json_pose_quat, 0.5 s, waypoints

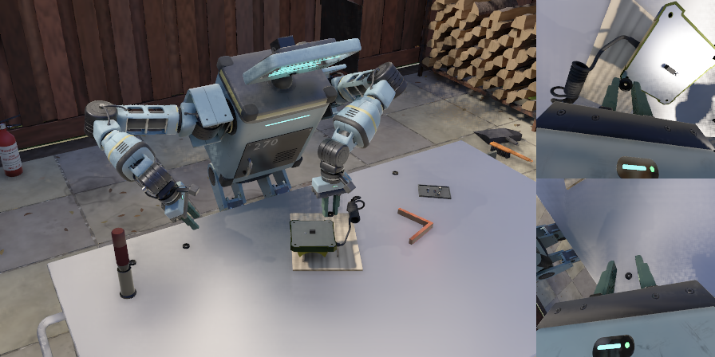R 319 -407 137, 0 51 -86, 87 -43 -25, 34. L 476 -21 137, 0 1 -100, -17 -99 -1, 22. Base. Camera 1717 -903 1170, -75 40 -52, 48 88 0
{"right": {"position": [0.319, -0.407, 0.137], "rotation": [0.229, -0.835, -0.483, -0.133], "gripper": 0.034}, "left": {"position": [0.476, -0.021, 0.137], "rotation": [0.003, -0.996, 0.085, 0.001], "gripper": 0.022}, "base": [0.000, 0.000, 0.000]}

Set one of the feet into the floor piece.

{"right": {"position": [0.281, -0.519, 0.106], "rotation": [0.093, -0.861, -0.497, -0.052]}, "left": {"position": [0.476, -0.023, 0.122], "rotation": [0.000, -0.996, 0.085, 0.000], "gripper": 0.000}}
